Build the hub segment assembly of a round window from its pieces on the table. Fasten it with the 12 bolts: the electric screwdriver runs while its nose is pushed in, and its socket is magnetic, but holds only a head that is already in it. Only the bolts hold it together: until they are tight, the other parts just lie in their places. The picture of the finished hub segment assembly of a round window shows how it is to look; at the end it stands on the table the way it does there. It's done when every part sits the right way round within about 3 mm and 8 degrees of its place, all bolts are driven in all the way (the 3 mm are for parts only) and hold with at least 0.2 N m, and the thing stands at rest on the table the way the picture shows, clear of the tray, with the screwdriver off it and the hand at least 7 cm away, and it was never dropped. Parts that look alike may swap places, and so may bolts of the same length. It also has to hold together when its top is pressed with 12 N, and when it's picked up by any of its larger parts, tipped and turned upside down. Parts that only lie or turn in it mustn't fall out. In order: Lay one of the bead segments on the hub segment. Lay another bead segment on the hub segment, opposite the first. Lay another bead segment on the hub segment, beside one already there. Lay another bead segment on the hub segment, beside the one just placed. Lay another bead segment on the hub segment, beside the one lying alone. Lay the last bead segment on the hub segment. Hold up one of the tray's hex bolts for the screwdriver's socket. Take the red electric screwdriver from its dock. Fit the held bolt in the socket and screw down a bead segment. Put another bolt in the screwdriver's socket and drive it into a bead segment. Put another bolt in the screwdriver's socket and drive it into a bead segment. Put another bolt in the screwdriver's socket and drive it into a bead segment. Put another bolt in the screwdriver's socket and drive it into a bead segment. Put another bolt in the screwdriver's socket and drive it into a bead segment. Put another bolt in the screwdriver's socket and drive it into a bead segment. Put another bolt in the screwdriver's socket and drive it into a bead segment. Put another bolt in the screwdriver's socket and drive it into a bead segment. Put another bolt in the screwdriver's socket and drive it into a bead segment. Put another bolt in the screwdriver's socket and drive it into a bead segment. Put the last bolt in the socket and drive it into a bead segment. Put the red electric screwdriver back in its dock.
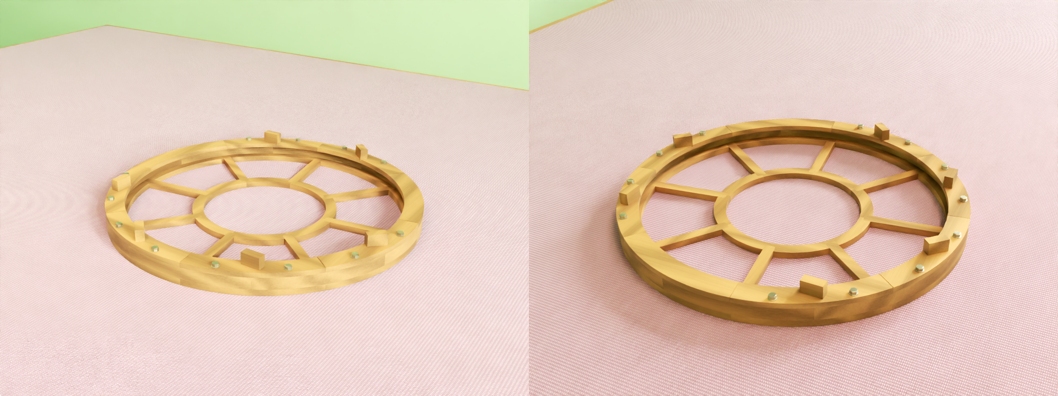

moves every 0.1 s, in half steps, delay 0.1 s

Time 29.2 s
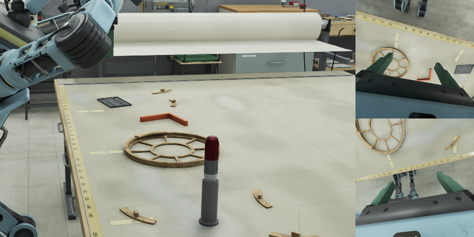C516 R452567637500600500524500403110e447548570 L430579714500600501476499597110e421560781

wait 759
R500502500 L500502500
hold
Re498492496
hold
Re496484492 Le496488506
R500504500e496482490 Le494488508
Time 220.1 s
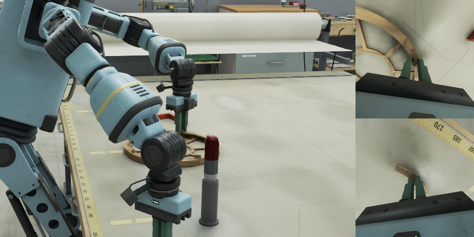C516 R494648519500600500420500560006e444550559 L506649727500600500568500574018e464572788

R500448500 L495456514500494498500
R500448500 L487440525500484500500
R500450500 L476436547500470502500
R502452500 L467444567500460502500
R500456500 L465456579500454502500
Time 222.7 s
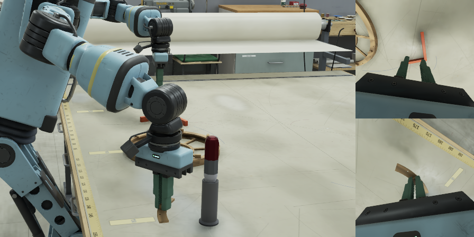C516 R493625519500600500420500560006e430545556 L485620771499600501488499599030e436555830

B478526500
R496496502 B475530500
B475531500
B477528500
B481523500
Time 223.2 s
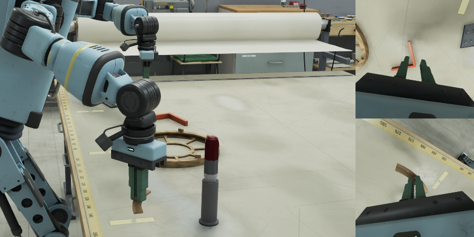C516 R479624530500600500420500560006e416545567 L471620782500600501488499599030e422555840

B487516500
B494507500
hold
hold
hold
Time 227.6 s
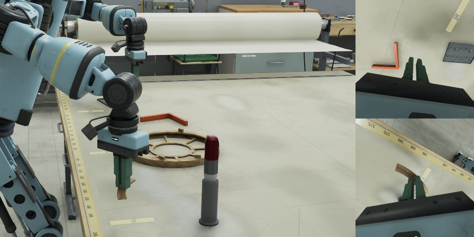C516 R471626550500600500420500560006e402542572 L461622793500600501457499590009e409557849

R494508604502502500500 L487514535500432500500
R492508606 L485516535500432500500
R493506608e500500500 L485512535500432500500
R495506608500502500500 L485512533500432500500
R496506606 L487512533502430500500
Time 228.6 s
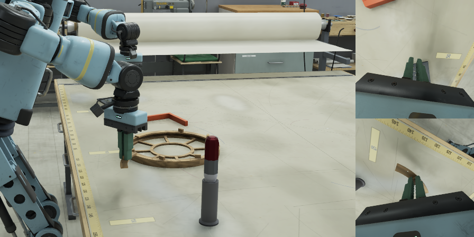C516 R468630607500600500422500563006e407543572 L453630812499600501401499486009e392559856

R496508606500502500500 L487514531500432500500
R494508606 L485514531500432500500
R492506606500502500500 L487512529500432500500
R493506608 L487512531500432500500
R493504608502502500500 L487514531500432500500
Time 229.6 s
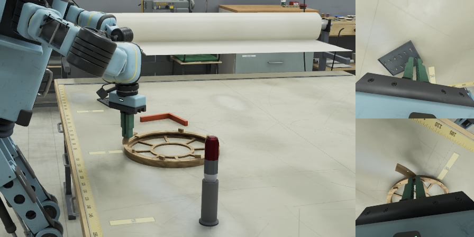C516 R464633665500600500425500566006e451559591 L445637829499600500485500401009e379559859

R498510604 L485520535500432500500
R496516602500502500500 L487522535500436500500
R494524596e550534598 L487528533500440500500
R495534578 L491530526500452500500
R498542550 L491532518502470500500
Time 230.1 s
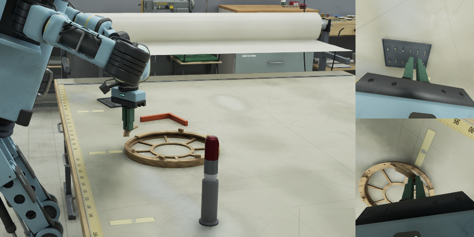C516 R463637692500600499426500567006e469569617 L441643838499600500544500410009e374559859

R499540524 L494528510502486500500
R500528508 L496520504500494500500
R500516500 L500512500
L500508500
hold
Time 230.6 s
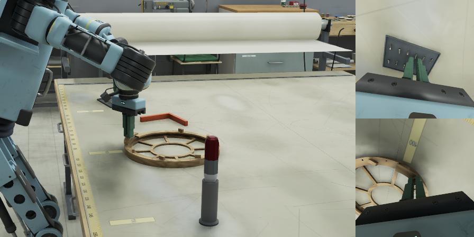C516 R462646699500600500426500567006e471574624 L440649841499600500557501418009e374561859

R500500500 L500500500
hold
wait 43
R498500500 L500502500
R496502502500502500500 L500508498
R496504504 L498514496
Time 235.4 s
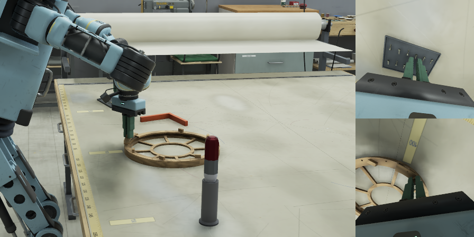C516 R462646699500600500426500567006e471575624 L440650841499600500557501418009e374561859

L498516496
R498502502 L500514500
R498504502 L502512500
R500508502 L500510500
R502508500 L500508498
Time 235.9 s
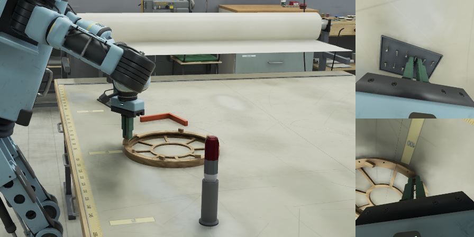C516 R462647700500600500426500568006e471575625 L440654841499600500557501418009e375563859

R502506500 L500506500500500500491
R502504498
R504500498 L498506502
R506500500
R506500502
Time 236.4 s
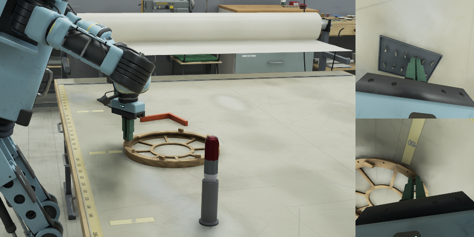C516 R462648699500600500426500568006e470576625 L440654840499600500557501418002e375563859

R504504500
R502506500
R500508500
R498506502
R498506500500500500500
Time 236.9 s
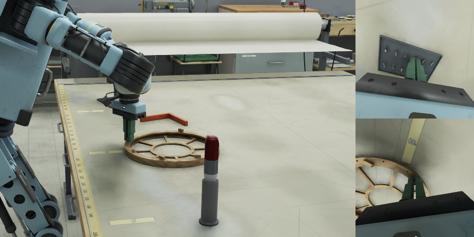C516 R463649699500600500426500568006e470576625 L440654840500600500557500418002e375563859

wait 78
L498502502
R500504500 L498494500
R500502500500500500515 L500482496500502500500
R500502500500500500511 L506470492496508498500
R500496500 L509464484490514498500e496480504
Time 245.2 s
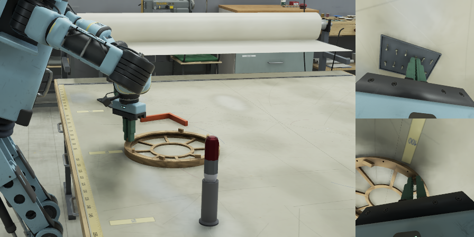C516 R463649699500600500426500568016e470576625 L440651840500600500556500417002e374562859

R500482498 L515456475484520495500
R504464490500504500532 L522454463480526493500
R517446473500514500500e499462468 L526462457478532491500
R530432455500522500500 L530470451476534489500
R540430444500530500500 L534476447475536487500
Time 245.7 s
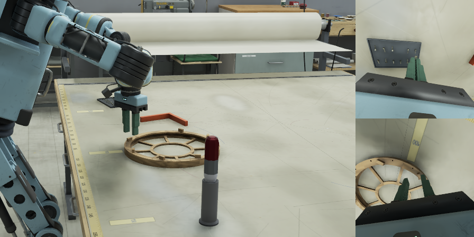C516 R465640695501600500431500572039e470572621 L446641831504599483535483408002e374559859

R547436434500538502500 L536480445475536483500
R551444428500542502500 L534482445477536481500
R551448426500544500500 L532484445477534479500
R553452424498544500500 L530486445477534479500
R555454422498546500500 L530488447477534477500
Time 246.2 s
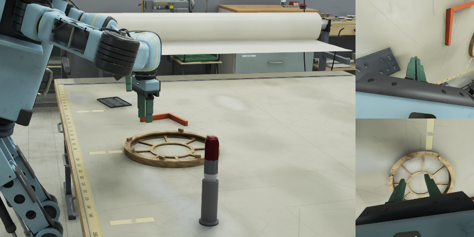C516 R478623677500600501462500592049e463560604 L455636816510591460499459409002e378561859

R557454422500548502500e462464454 L530490447477532475500
R557452420500550500500 L530490449477532473500
R555452420500550500500 L530488451477530471500
R551454420498552500500 L530488453477528471500
R549452420498552500500 L530488455479528469500
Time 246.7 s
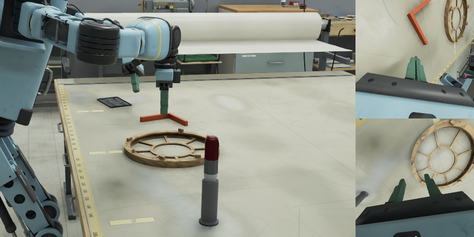C516 R493611656500600501506499600049e452552592 L463632803515577438462446425002e383566856

R547458418500552500500 L530490453479528467500
R546464414500552500500 L528490453479526465500
R546466410500552500500 L528490451479524465500
R542468408500552500500 L530488451480520463500
R540470406498552500500 L530488451480520461500
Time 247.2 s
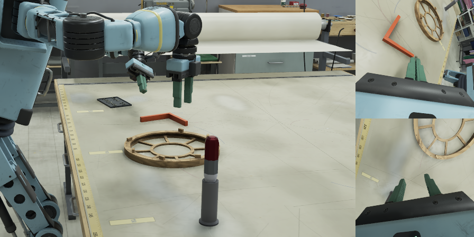C516 R506600633500600501553499585049e445548586 L471629790518558420430451448002e388575853

R534472405498552500500 L530488449482518461500e523536477
R530476403498550500500 L532488447482516461500
R528480401500550500500 L534486445482516459500
R526484401500548500500 L534488445482514459500
R522488401498546500500e494490498 L532492445484510461500
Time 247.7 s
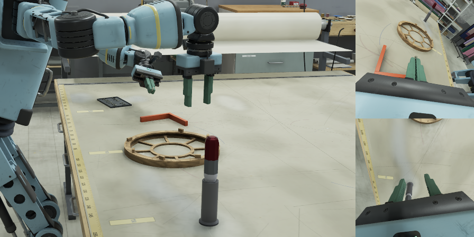C516 R515593607500600501586500551049e442547584 L480626776522535409409474468002e395586845

R518492399498546500500 L528494445483508465500
R514492397498544498500 L526494445485506467500
R510500398498540500500 L522498449489506474500
R508500400500536500500 L520498457493502484500
R508502412500530500500 L515500467496500494500
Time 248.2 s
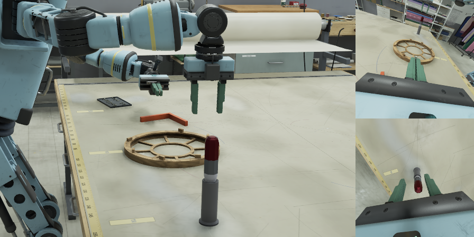C516 R519591580500600501599500513049e442545584 L487624762522516404403498477002e401597833

R509506428498522500500 L509502472498500498500
R508510450498514500500 L507502478500500498500
R507512472 L505504484
R504510488498502500500 L502502490
hold
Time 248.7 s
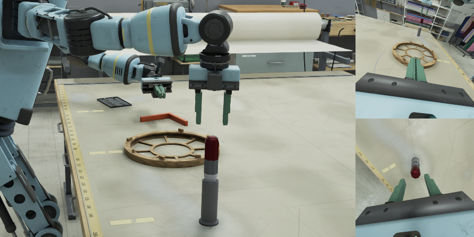C516 R520593565500600501600500498049e447546587 L489625755523514404403500477002e404599829

hold
hold
hold
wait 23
R500506500
R500518500
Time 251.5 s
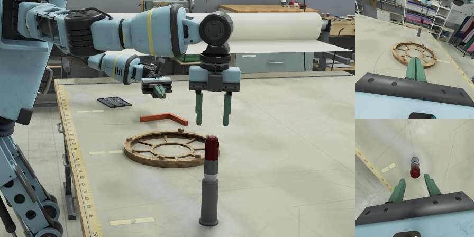C516 R521594565500600500600500498049e447546587 L489625755523515404403500477002e404599829

R502536500
R502558500500498500500
R500574500
R500578502
R500572502500500498500
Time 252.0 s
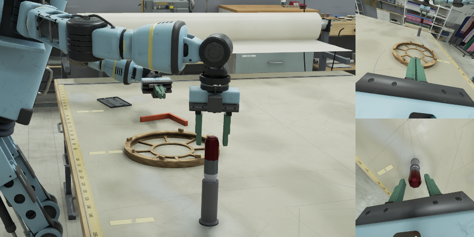C516 R521608565499600500600501499049e447549587 L489625755523515404403500477002e404599829

R502560500
R500544498
R500528500
R500516500
hold
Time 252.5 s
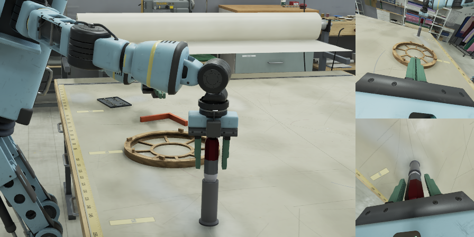C516 R521620565500600500600500499049e448554588 L489625755523515404403500477002e404599829

hold
R500500500500500500460
R500500498500500500460
R500500500500500500460
R500500500500500500466
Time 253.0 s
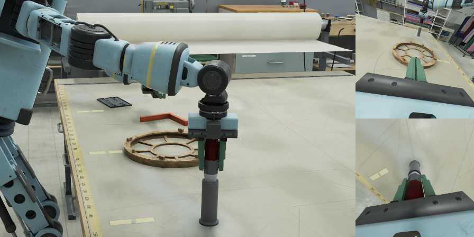C516 R521621565500600500600500499032e448555589 L489625755523515404403500477002e404599829

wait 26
R500498500
R500492500
R500480500
R500460500
R498442502
R498426500
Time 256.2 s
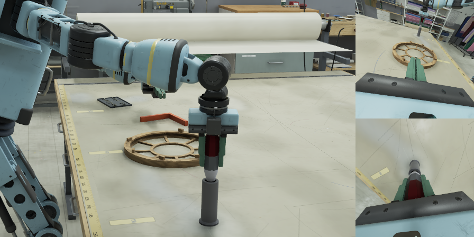C516 R521617565500600500600500499032e447553588 L489625755523515404403500477002e404599829

R498416498e496468494
R500414500
R500416508500496500500
R497426530500484500500
R492442556500470500500
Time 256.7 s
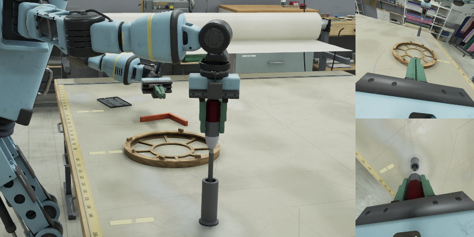C516 R521596566500600500600500500032e446546586 L489625755523515404403500477002e404599829

R489462580500454500500
R486478595500442500500
R484488603500436502500
R484492603502432502500
R484494603502430500500
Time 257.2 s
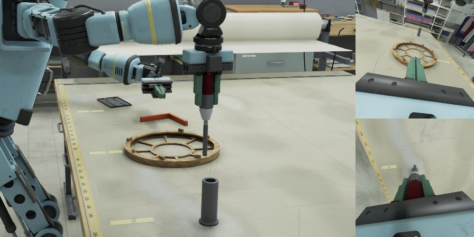C516 R517586587500600499591500542032e441545583 L489625755523515404403500477002e404599829

R486496603502428500500
R486494601500428502500
R486492599500428502500e520494511
R488490598502428500500
R488490594502428500500
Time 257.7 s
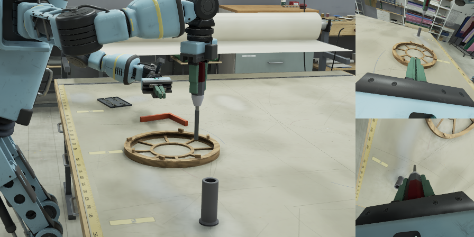C516 R513585613500600499546501589032e443545585 L489625755523515404403500477002e404600829

R488490590502428500500
R488496588500428500500
R486496588500428500500
R484496585500430500500
R482494585500430500500
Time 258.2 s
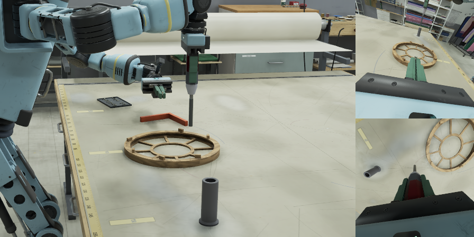C516 R510584638500600500480500598032e451544590 L489625755523515404403500477002e404600830

R482492585500428500500
R485492583500428500500e536492538
R487494582502428502500
R487492582502430502500
R487496584500430500500
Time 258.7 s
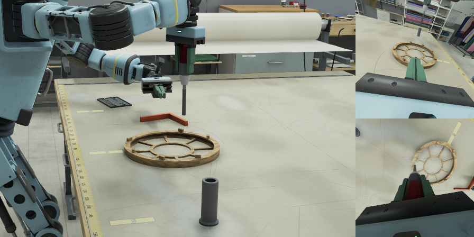C516 R506582660500600500423500564032e461543600 L489624755523514404403500477002e404599829

R489492584500428498500 L500500500
R486494586500428500500
R486494588500428500500
R486494588500428500500e535492564
R488494588500430500500
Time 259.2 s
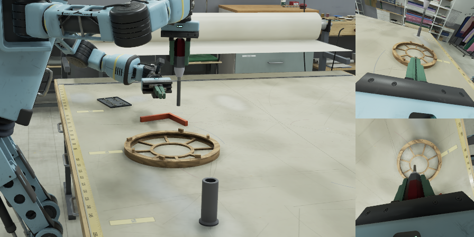C516 R502581683500600499400500503032e472544615 L489625755523515404403500477002e404600829

R488496588500430500500
R486494590502428500500
R484494593502428500500
R486492595500428500500e520484585
R486492597500428500500e514466587
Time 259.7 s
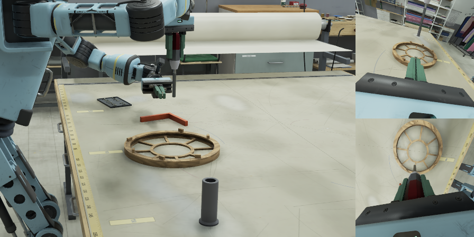C516 R499580707500600500420500440032e479542634 L489625755523515404403500477002e404600829

R484490599500430500500
R484492599502430500500
R484494599502432500500
R484494599500434498500
R484496595500440498500
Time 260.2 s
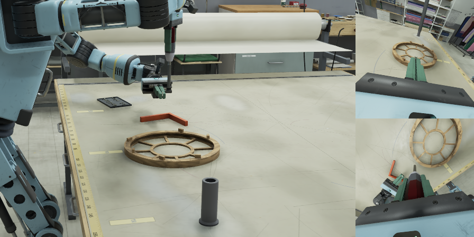C516 R495579733499600500473500404032e482538659 L489625755523515404403500477002e404600829

R484502587500448500500
R487510572500462500500
R492516552502476500500
R497518528502488500500
R502514510
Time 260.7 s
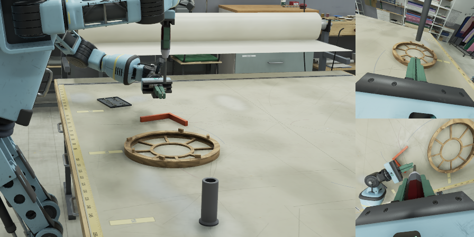C516 R491581755500600499515500401032e478538680 L489625755523515404403500477002e404600829

R502508502
hold
hold
hold
hold
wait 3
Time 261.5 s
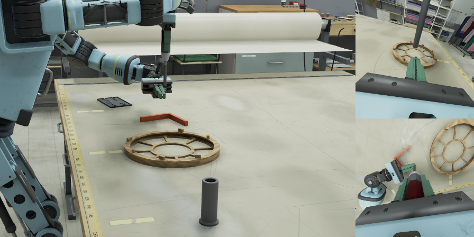C516 R491583756500600500516500401032e478539681 L489625755523515404403500477002e404600829

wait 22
R494504498
R488516498
R488524496
R494522498
R498516498 L500498500
R498510500
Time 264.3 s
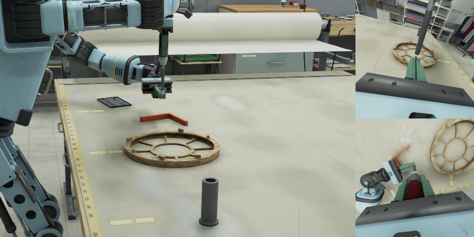C516 R489587755500600500516500401032e478542680 L489625755523515404403500477002e404600829

R500506500500526500500
R500502500500572500500
R500500500500606500500
R500500500500616500500
R498498500500618500500
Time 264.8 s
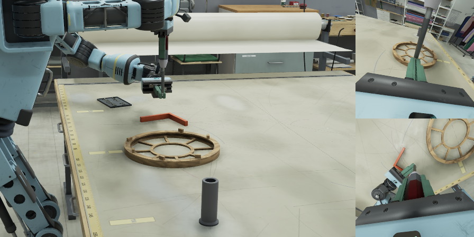C516 R489589755500600500471500404032e478542679 L489625755523515404403500477001e404600829

R498498500500618500500
R498498500500566500500
R498498498500474500500
R500500498500406500500
R502500500500384500500
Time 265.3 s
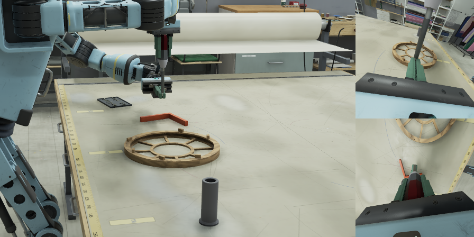C516 R489589755500600500421500438032e478542679 L489625755523515404403500477001e404600829

R502500500500382500500
R500498502500382500500
R498498502500408500500
R498498500500454500500
hold
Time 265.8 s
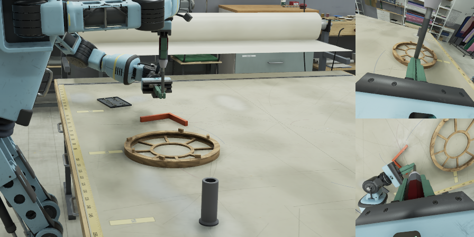C516 R489589755500600500511500401032e478543679 L489625755523515404403500477001e404600829

R500500500
hold
hold
hold
hold
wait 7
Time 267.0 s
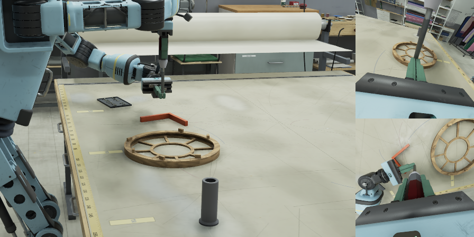C516 R489589755500600500516500401032e478543679 L489625755523515404403500477001e404600829

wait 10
L500502500500500500514
L500502500500500500511
hold
hold
R500496500
R500494498 L498496508
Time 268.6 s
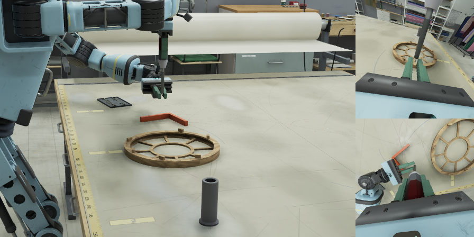C516 R489589755500600500516500401032e478543679 L489625755523515404403500477012e404600829

R502488496 L493496520500500502500
R513484485 L486498539504500510500
R527484469 L480502557511498520503
R546498450 L467508573520492539500
R561512436 L453516582526486553495e463426573
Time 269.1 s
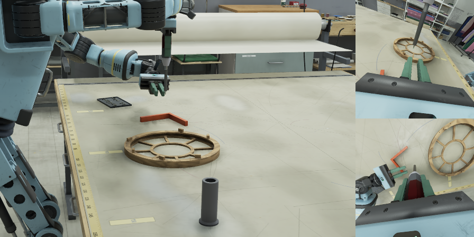C516 R493587751500600500516500401032e479542676 L486625765522522405404490475015e401596834

R565522429 L446518584529480561500
R565524427 L449518580531476561500
R565526425 L451520576532472559500
R567524427 L453518576532468557500
R565524429 L455516574534464555500
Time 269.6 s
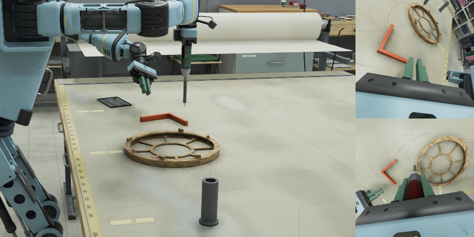C516 R511593732500600500516501401032e482545662 L472630787519559422429454448009e392577851

R563524429 L457516572534462551500
R563522429 L457516574534458547500
R563524431 L455516576536454546500
R557530436 L453516578536450542500
R548536448 L453520578539448536500
